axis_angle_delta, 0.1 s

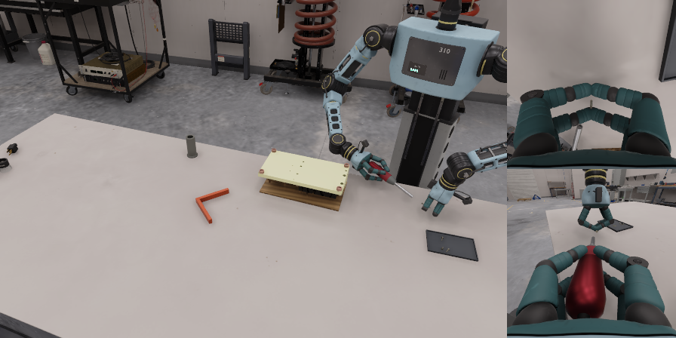R 359 3 61, 9 98 -19, 100 -9 -1, 7, tips 19 -13 130, 19 10 128, -19 8 128, -19 -11 128. L 390 202 17, -2 -20 -98, 100 8 -4, 0, tips 19 5 109, 19 -6 109, -19 -5 107, -19 4 108. Base. Camera 1558 374 929, -62 -52 -59, -65 76 0

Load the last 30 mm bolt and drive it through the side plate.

right position: 0.0 0.0 0.0; rotation: 0.44 -0.89 0.11 0.1; gripper: 0.0; thumb: -0.1 0.7 -0.3; index: 0.0 -1.2 -0.6; middle: 0.0 -1.1 -0.5; ring: 0.0 1.3 -0.6
left position: -0.6 -0.7 0.0; rotation: -0.08 -0.18 -0.98 11.0; thumb: 0.0 -0.2 -0.1; index: 0.0 0.3 -0.3; middle: 0.0 0.2 -0.1; ring: 0.0 -0.2 -0.1
base: 0.0 0.0 0.0
